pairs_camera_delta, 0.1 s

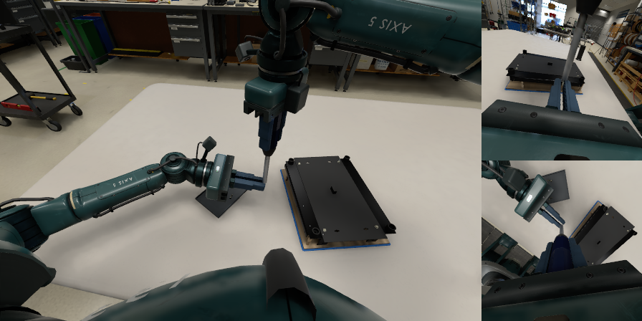R 57 -42 380, 0 71 71, 64 -54 54, 29. L 47 57 484, 98 18 3, -11 70 -70, 6. Base. Head 10 45. Camera 1253, 0 -71 -71

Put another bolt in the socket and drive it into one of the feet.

R: position x=+0 y=-1 z=-1 rotation rx=-0.3 ry=+0.0 rz=+0.1 grip=-29 | L: position x=+0 y=+0 z=+0 rotation rx=-0.1 ry=-0.1 rz=-0.1 grip=+4
